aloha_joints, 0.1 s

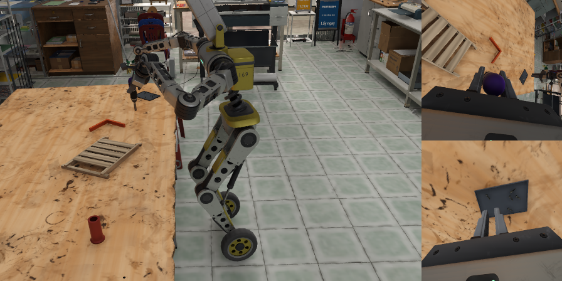R joints 75 80 -86 69 -88 79 -54, 393 -586 844, 0 0 -100, -68 73 0, 14. L joints 77 49 -58 120 80 -71 62, 460 82 1057, 45 -55 -71, -25 -84 49, 32. Torso joints 372. Base. Camera 433 1784 1664, -17 -87 -47, -98 20 -2
[1.344, 0.858, -1.008, 2.098, 1.391, -1.232, 1.077, 0.29, 1.306, 1.395, -1.499, 1.201, -1.541, 1.380, -0.948, 0.13, 0.372, 0.000, 0.000, 0.000]

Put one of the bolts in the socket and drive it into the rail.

[1.345, 0.859, -1.006, 2.099, 1.393, -1.230, 1.078, 0.00, 1.292, 1.395, -1.489, 1.195, -1.540, 1.374, -0.642, 0.13, 0.372, 0.000, 0.000, 0.000]
